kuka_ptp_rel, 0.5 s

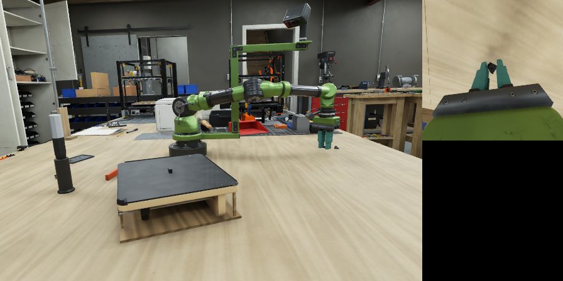R joints -60 77 71 50 -99 101 -50, 62 581 40, 0 0 -100, -82 -58 0, 21. Camera 1141 149 301, -98 -4 -20, -3 100 -3

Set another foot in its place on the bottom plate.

PTP_REL {A1 20.14, A2 -9.07, A3 6.72, A4 22.69, A5 1.99, A6 1.33, A7 20.63}
GRIP(17.1)
